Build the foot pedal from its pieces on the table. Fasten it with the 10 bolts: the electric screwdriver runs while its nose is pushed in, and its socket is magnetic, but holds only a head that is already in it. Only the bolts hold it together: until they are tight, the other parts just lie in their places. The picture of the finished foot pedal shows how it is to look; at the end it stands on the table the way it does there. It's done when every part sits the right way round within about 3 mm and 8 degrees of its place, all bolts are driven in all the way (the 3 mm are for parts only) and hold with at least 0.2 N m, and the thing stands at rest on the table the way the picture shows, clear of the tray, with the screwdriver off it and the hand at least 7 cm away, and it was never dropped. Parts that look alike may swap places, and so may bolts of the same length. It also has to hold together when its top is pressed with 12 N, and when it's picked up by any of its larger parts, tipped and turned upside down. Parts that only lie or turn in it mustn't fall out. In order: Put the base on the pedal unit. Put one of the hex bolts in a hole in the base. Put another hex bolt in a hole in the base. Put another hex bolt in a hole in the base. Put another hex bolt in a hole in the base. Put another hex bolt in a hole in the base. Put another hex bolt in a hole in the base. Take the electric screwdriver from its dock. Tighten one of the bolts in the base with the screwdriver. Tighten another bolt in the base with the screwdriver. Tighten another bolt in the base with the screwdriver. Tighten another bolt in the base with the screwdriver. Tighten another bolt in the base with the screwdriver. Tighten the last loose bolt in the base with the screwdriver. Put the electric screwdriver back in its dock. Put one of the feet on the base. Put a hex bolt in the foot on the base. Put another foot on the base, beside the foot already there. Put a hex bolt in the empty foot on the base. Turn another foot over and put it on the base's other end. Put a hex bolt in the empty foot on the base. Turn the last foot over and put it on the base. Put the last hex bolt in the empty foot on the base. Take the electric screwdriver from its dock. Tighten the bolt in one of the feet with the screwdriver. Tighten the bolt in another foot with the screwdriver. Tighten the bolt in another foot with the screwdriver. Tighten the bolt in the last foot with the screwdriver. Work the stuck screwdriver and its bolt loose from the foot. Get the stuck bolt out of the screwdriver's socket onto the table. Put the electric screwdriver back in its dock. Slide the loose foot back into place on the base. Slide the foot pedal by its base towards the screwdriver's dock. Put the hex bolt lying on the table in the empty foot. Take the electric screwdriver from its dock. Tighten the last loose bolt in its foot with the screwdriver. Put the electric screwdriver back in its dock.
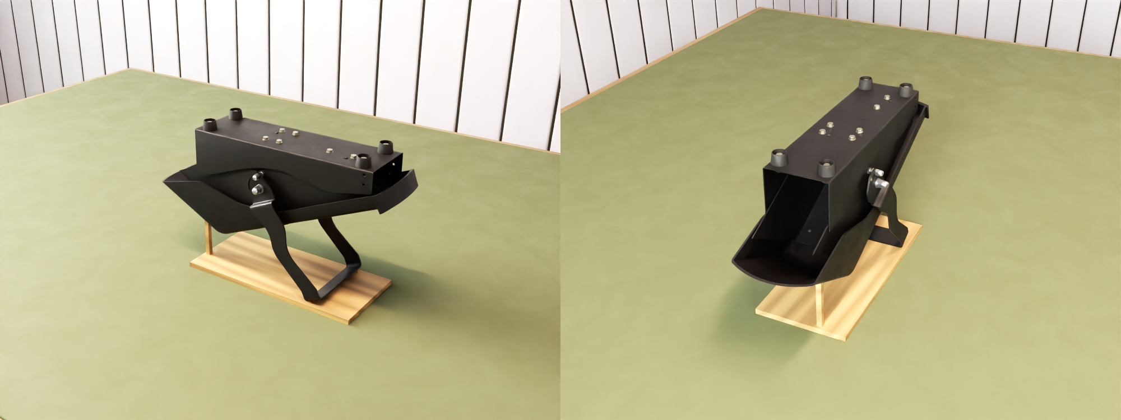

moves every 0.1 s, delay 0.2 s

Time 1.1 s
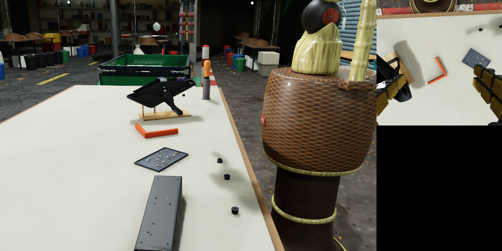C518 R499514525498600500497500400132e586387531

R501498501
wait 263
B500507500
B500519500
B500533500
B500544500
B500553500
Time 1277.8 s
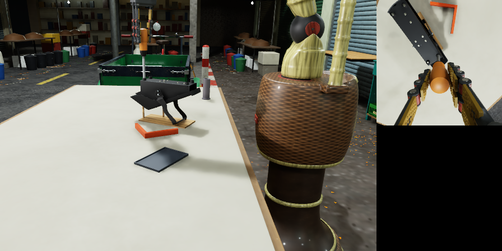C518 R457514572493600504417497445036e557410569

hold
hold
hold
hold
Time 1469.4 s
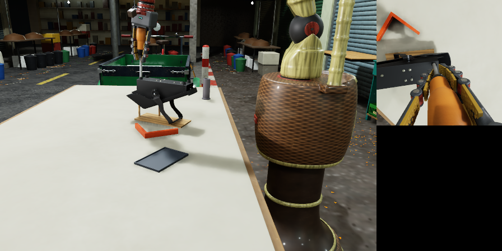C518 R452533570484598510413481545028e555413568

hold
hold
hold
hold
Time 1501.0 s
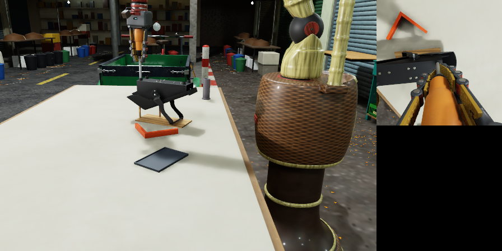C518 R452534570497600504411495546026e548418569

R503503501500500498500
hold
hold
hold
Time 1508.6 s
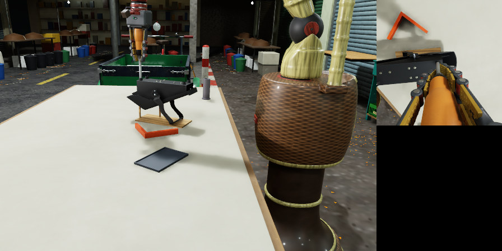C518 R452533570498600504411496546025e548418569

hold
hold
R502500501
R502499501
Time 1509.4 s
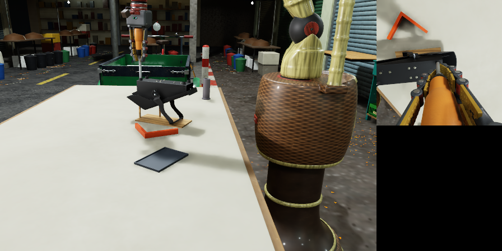C518 R452533570498600505411496546025e548418569

hold
hold
hold
hold
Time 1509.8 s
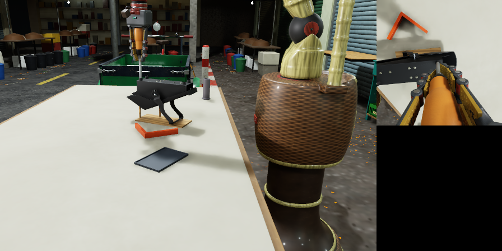C518 R452533570498600505411496546025e548417569

hold
hold
hold
hold
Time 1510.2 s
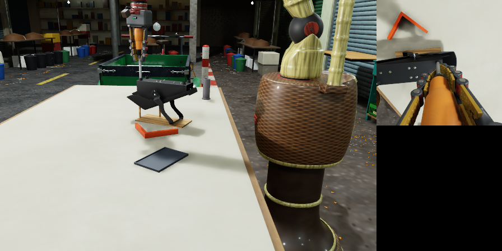C518 R452533570498600504411496546025e548417569

hold
hold
hold
hold
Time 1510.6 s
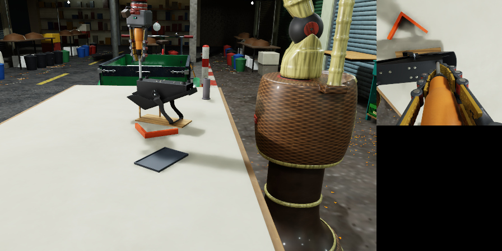C518 R452533570498600504411496546025e548417569

hold
hold
hold
hold
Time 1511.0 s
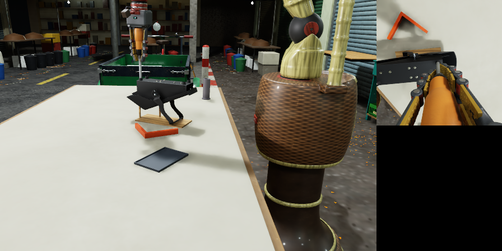C518 R452533570498600505411496546025e548417569

hold
hold
hold
hold
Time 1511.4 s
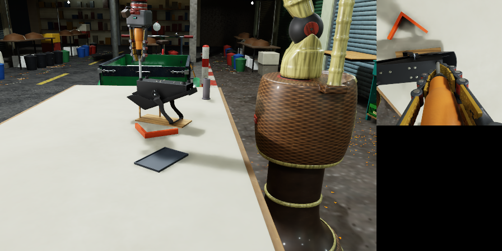C518 R452533570498600504411496546025e548417569

hold
hold
R501498501
hold
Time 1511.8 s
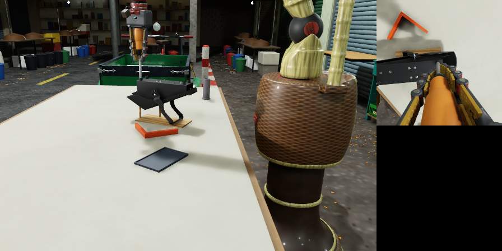C518 R452533570498600504411496546025e548417569

R501497501
R501496501
hold
R501496501500500498500
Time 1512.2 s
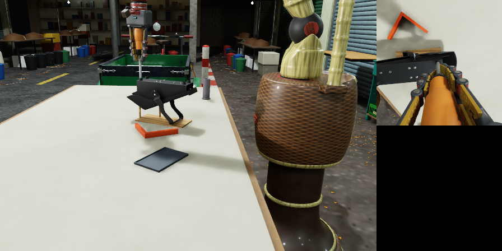C518 R452533570498600504411496546025e548417569

hold
hold
hold
hold
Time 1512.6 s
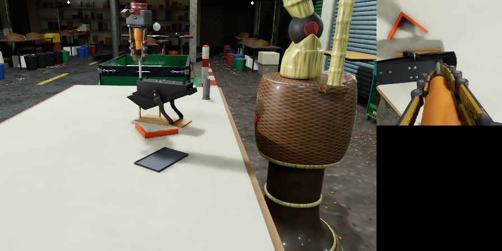C518 R452533570498600504411496546025e548417569

hold
hold
hold
hold
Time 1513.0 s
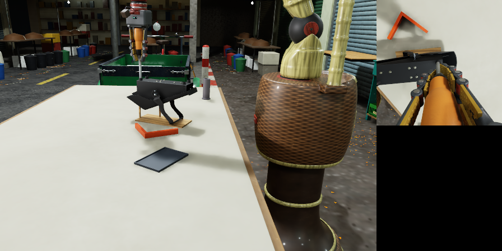C518 R452533570498600505411496546025e548417569

hold
hold
hold
hold
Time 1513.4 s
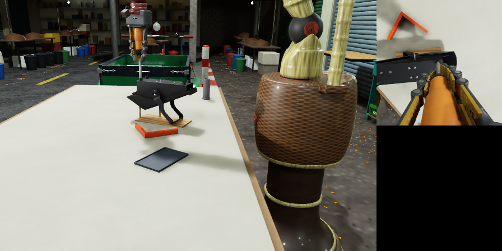C518 R452533570498600504411496546025e548417569

hold
hold
hold
hold
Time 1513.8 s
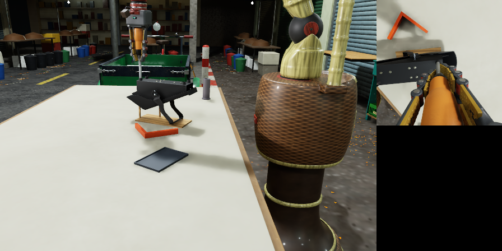C518 R452533570498600504411496546025e548417569

hold
hold
hold
hold
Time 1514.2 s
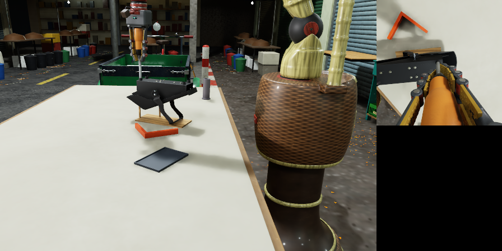C518 R452533570498600505411496546025e548418569

hold
hold
hold
hold
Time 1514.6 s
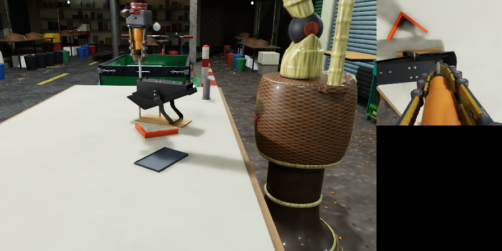C518 R452533570498600505411496546025e548417569

hold
hold
hold
hold
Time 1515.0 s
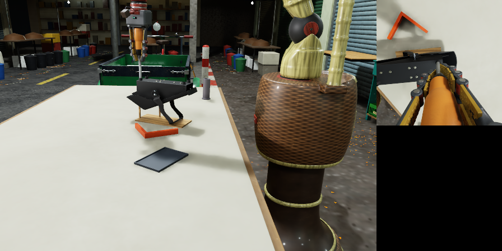C518 R452533570498600505411496546025e548417569

hold
hold
hold
hold
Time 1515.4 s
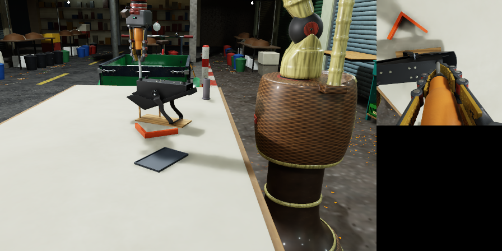C518 R452533570498600505411496546025e548417569

hold
hold
hold
hold
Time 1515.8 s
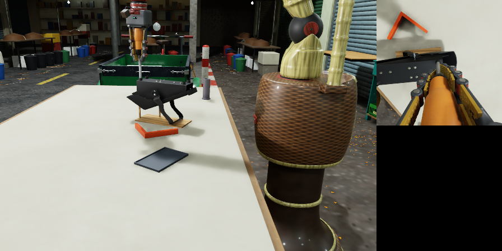C518 R452533570498600505411496546025e548417569

hold
hold
hold
hold
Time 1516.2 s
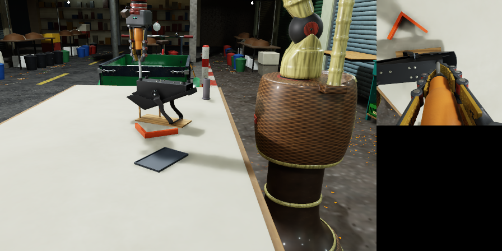C518 R452533570498600504411496546025e548417569

hold
hold
hold
hold
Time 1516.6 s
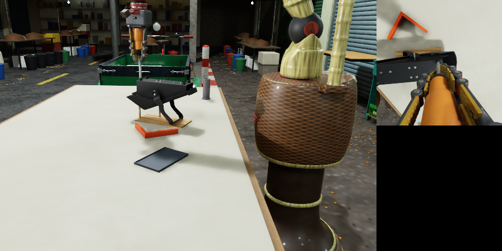C518 R452533570498600505411496546025e548417569

hold
hold
hold
hold
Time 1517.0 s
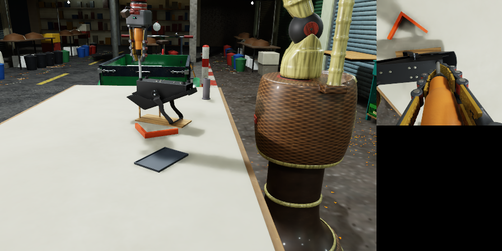C518 R452533570498600505411496546025e548417569

hold
hold
hold
hold
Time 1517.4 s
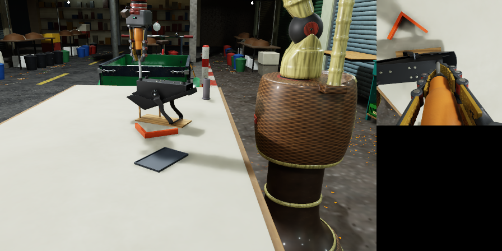C518 R452533570498600505411496546025e548417569

hold
hold
hold
hold
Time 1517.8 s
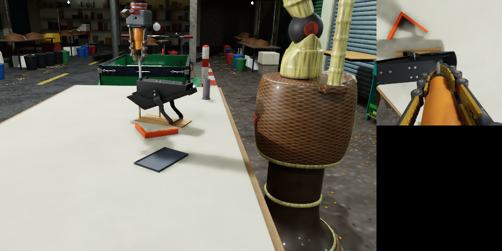C518 R452533570498600505411496546025e548418569

hold
hold
hold
hold
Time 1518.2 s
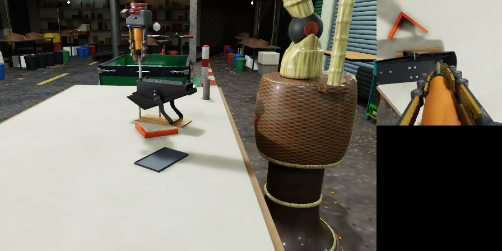C518 R452533570498600505411496546025e548418569

hold
R502495501
R502495501500500498500
R502494501500500497500
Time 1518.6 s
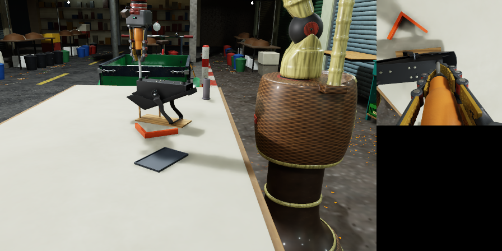C518 R452533570498600505411496546025e548417569

hold
R501494501
hold
hold
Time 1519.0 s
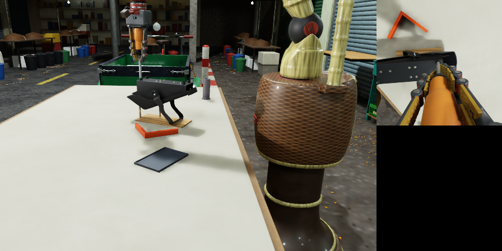C518 R452533570499600505411497546025e548417569

hold
hold
hold
hold
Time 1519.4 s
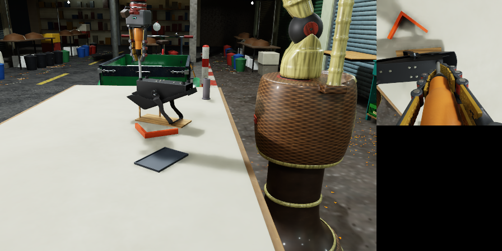C518 R452533570499600505411497546025e548418569

hold
hold
hold
hold
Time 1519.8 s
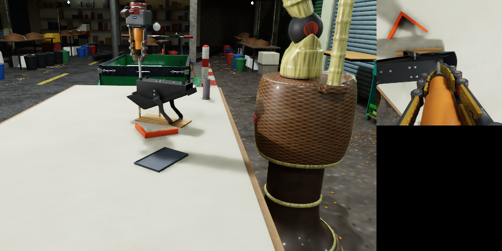C518 R452533570499600505411497546025e548417569

hold
hold
hold
hold
